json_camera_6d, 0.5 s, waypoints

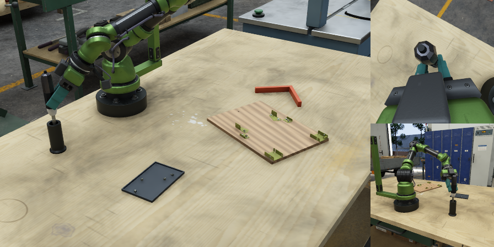R -362 -62 1346, -62 72 32, -11 -48 87, 28. Camera 1503, -2 -88 -48
{"arm": {"position": [-0.362, -0.062, 1.346], "rotation": [-0.777, -0.505, -0.377, -0.112, -0.479, 0.871], "gripper": 0.028}}

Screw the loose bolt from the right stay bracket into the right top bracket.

{"arm": {"position": [-0.364, -0.114, 1.318], "rotation": [-0.773, -0.511, -0.377, -0.111, -0.475, 0.873], "gripper": 0.000}}
